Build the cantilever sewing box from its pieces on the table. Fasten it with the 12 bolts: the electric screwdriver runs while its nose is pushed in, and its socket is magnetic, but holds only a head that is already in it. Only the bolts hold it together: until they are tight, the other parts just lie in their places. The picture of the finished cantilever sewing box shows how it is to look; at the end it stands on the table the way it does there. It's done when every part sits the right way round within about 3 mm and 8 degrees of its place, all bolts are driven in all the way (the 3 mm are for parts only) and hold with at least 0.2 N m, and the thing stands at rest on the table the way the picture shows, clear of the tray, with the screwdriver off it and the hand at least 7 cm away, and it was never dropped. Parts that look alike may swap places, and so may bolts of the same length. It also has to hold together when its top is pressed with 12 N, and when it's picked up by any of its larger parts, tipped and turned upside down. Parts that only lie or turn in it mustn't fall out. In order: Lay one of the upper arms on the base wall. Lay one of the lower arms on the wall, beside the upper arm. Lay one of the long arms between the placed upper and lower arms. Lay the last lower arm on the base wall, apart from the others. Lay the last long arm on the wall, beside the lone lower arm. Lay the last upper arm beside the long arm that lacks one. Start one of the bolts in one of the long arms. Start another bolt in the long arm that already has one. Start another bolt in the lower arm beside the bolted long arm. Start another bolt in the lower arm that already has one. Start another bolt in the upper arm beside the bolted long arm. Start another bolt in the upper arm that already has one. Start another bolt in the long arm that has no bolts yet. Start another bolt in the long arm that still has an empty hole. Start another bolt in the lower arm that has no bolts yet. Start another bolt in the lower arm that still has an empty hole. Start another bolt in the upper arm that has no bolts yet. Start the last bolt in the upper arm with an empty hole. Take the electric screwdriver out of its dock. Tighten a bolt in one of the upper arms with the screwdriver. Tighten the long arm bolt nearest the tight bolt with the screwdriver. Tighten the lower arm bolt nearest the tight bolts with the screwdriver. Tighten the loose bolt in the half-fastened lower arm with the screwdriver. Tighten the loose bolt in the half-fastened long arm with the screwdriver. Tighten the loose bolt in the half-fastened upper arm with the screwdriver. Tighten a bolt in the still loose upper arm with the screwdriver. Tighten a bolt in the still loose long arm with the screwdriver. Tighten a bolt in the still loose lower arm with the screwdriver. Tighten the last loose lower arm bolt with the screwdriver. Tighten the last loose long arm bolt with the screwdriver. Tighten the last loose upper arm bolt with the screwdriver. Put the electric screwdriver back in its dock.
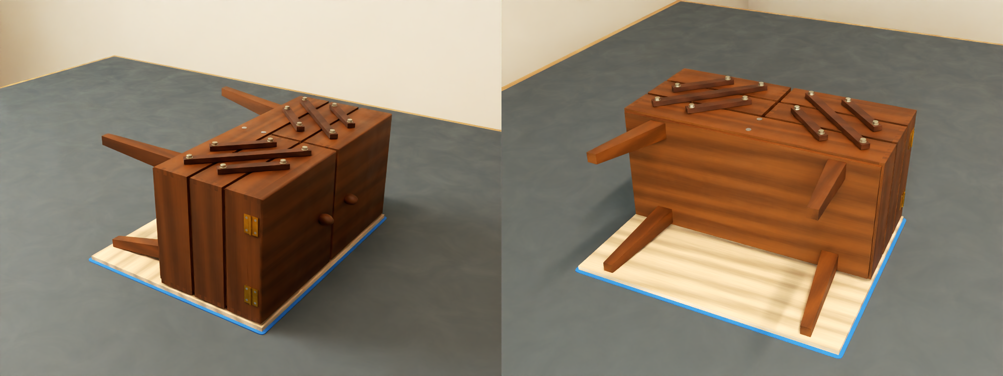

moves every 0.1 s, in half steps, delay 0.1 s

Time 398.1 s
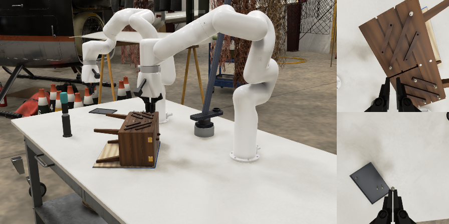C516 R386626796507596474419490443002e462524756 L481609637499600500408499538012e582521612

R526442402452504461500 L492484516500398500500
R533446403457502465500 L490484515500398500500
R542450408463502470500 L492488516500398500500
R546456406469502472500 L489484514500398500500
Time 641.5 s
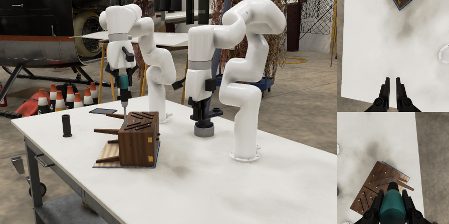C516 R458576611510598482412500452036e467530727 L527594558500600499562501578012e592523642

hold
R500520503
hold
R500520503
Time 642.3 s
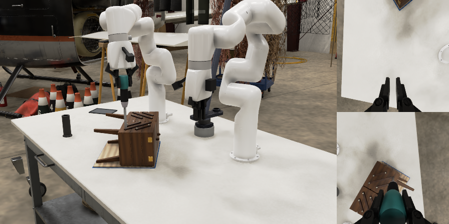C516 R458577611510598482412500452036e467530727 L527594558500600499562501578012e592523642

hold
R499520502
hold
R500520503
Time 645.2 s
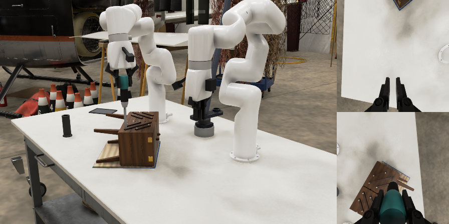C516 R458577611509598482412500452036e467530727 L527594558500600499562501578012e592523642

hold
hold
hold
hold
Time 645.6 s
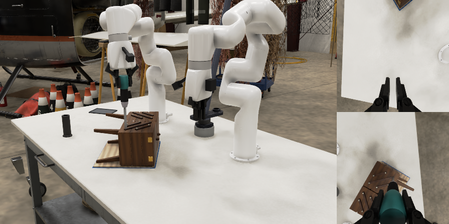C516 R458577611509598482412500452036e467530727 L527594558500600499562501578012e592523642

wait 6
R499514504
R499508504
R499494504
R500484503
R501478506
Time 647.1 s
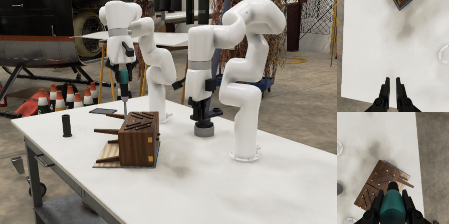C516 R458572614510598484412501452036e467530727 L527594558500600499562501578012e592523642

R506494528
R502496520
R501498511
hold
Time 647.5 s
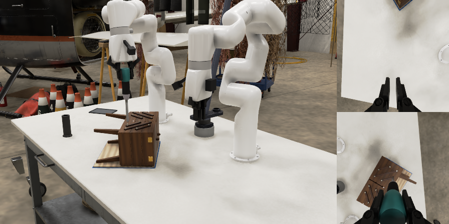C516 R459571619510598483412501452036e470526734 L527594558500600499562501578012e592523642

R499498502
hold
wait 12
R500500503
R498504506
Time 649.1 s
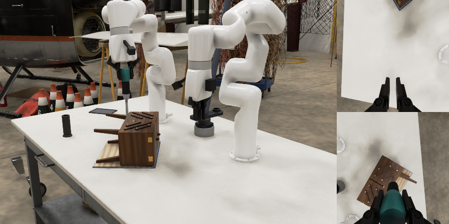C516 R459571620510598484412501452036e471526734 L527594558500600499562501578012e592523642

R496506507
R496504507
R499504504
R499506502
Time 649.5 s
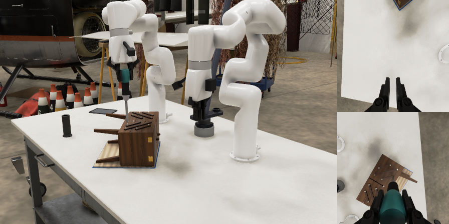C516 R458573621510598484412501452036e471525736 L527594558500600499562501578012e592523642

R500508500
R500506500
R500506503
R500508503
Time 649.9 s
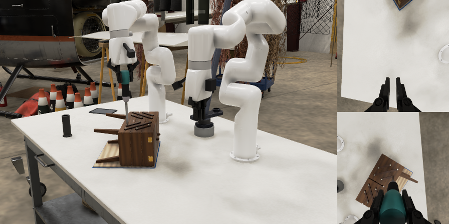C516 R458574621510598484412501452036e472525736 L527594558500600499562501578012e592523642

R500514503
R502516504
R502520504
R500522503
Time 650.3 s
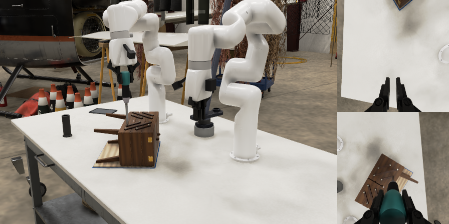C516 R459575622510598483412500452036e472525737 L527594558500600499562501578012e592523642

R499522502
hold
hold
hold
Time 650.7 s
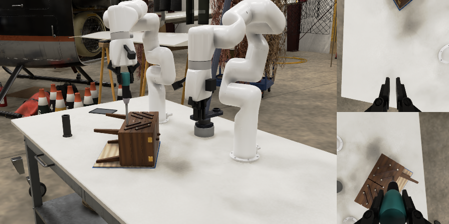C516 R459576622510598483412500452036e473525737 L527594558500600499562501578012e592523642

R500520503
hold
R500520503
R500520503
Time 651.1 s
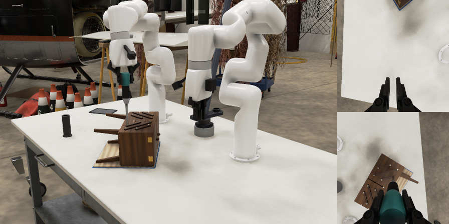C516 R459576622510598483412500452036e473525737 L527594558500600499562501578012e592523642

hold
R500520503
hold
R500520503
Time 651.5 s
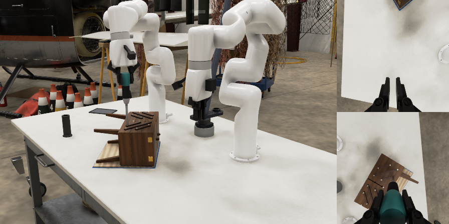C516 R459576622510598482412500452036e473524737 L527594558500600499562501578012e592523642

hold
R500520503
hold
hold
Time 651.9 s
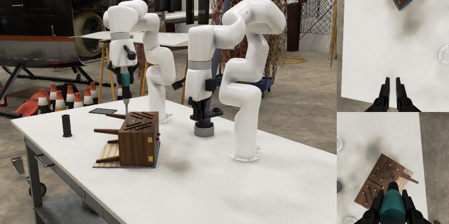C516 R459576622510598482412500452036e473524737 L527594558500600499562501578012e592523642

hold
hold
hold
hold
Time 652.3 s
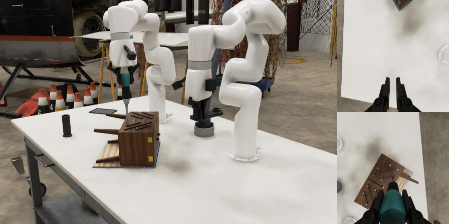C516 R459576622510598482412500452036e473524737 L527594558500600499562501578012e592523642

hold
hold
R502520504
hold
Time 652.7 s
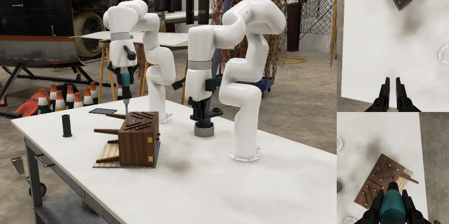C516 R459577622510598482412500452036e473524737 L527594558500600499562501578012e592523642

hold
R499520504
hold
hold
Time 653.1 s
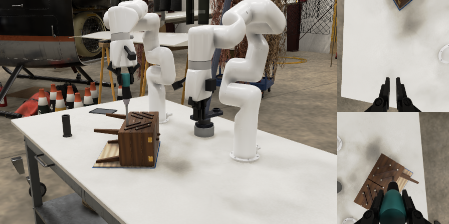C516 R459577622509598482412500452036e473524738 L527594558500600499562501578012e592523642

hold
R500520503
hold
hold
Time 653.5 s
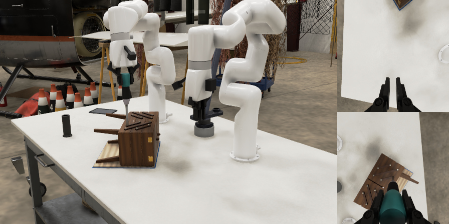C516 R459577622510598482412500452036e473524738 L527594558500600499562501578012e592523642

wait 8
R500512503
R500498503
R498480506
R494468511
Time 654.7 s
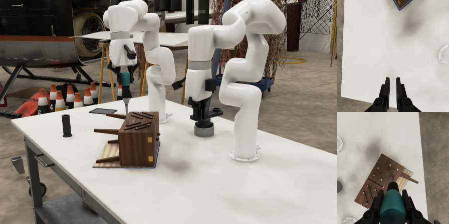C516 R459576622510598482412500452036e473524738 L527594558500600499562501578012e592523642

R477460522
R456474539
R436494556
R427496567
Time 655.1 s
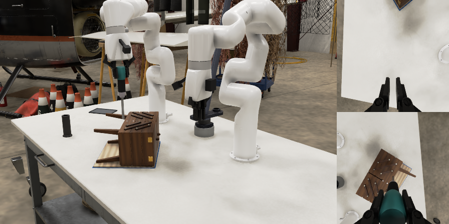C516 R452571628510598484412501452036e473524740 L527594558500600499562501578012e592523642

R422494573
R417494577
R418494578
R418494575
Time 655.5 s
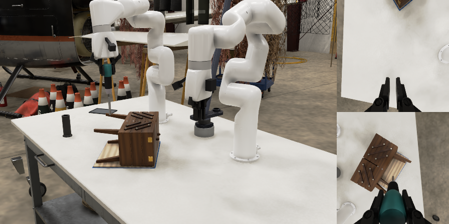C516 R436570644510598483412501452036e478521747 L527594558500600499562501578012e592523642

R417494577
R418496578
R420494579
R420496579
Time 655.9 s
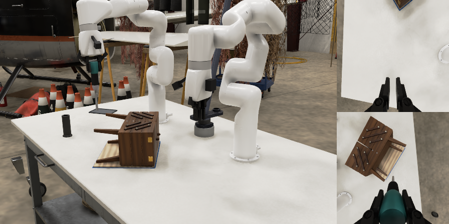C516 R419569660510598483412501452036e480521751 L527594558500600499562501578012e592523642

R421500578
R421500575
R421500575
R417500577
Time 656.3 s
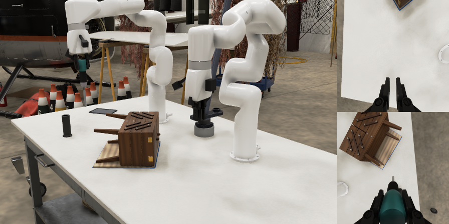C516 R402569676510598484412501452036e478521753 L527594558500600499562501578012e592523642

R419500574
R422500573
R419500574
R420506569
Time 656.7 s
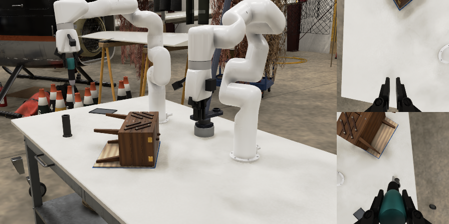C516 R385570692510598484412501452036e472521753 L527594558500600499562501578012e592523642

R436520553
R450536542
R471552526
R488562511
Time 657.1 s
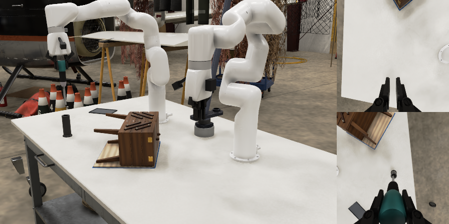C516 R373575703511598483412501452036e464523753 L527594558500600499562501578012e592523642

R497566503
R502568501
R501568498
R501566496
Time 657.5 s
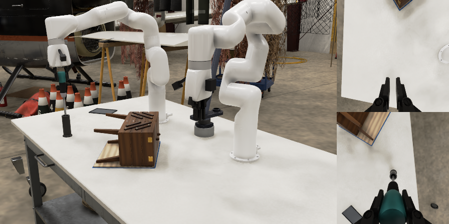C516 R372590704511598484412502452036e464523753 L527594558500600499562501578012e592523642

R501566498
R503564500
R502556501
R502542501
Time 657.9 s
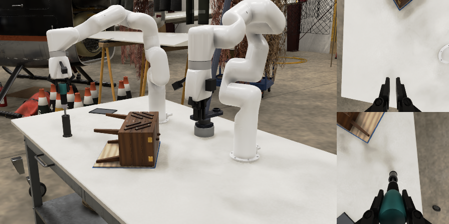C516 R372604704511598484412502452036e463524752 L527594558500600499562501578012e592523642

R499530502e491502505
R500530500
R500526500
R501516498
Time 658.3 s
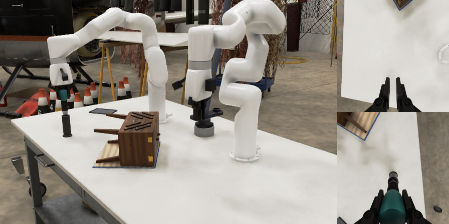C516 R372612704511598484412501452036e461524753 L527594558500600499562501578012e592523642

R500506500
R502506501
R500506503
hold
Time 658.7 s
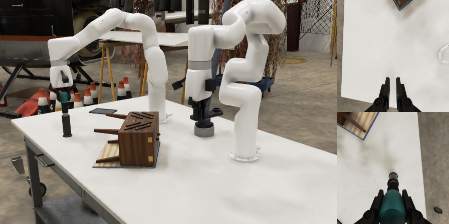C516 R372613704510598483412501452036e461524753 L527594558500600499562501578012e592523642

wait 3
R500502503501500498523
hold
hold
R500502500502500501500
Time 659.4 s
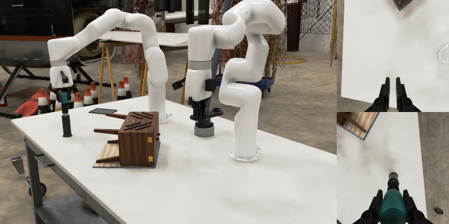C516 R372614704511598483412502452045e461524753 L527594558500600499562501578012e592523642

hold
R501500498
R501498498
R501486498
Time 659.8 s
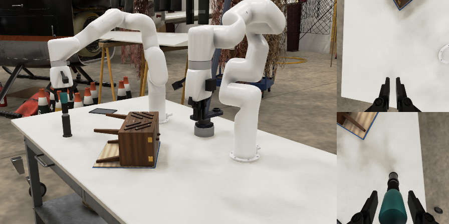C516 R372614704511598483412501452060e461524753 L527594558500600499562501578012e592523642

R500470500
R499448502
R500436503
R499430502
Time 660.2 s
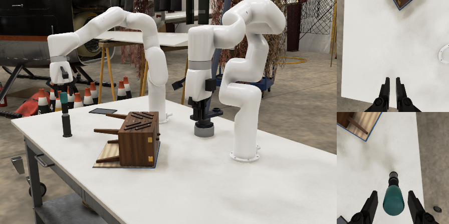C516 R372607704510598483412501452060e462524753 L527594558500600499562501578012e592523642

R500436500
R500450500
R500464500
R500484500
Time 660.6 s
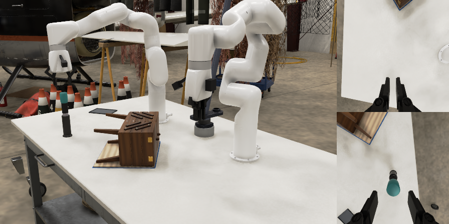C516 R372594704510598483412501452060e465523753 L527594558500600499562501578012e592523642

hold
hold
hold
hold
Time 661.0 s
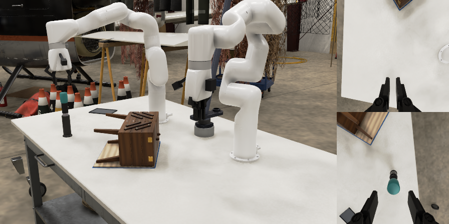C516 R372593704511598483412501452060e464523753 L527594558500600499562501578012e592523642

hold
hold
hold
hold
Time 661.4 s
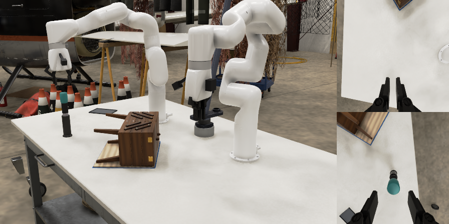C516 R372593704511598483412501452060e464523753 L527594558500600499562501578012e592523642

hold
hold
hold
hold
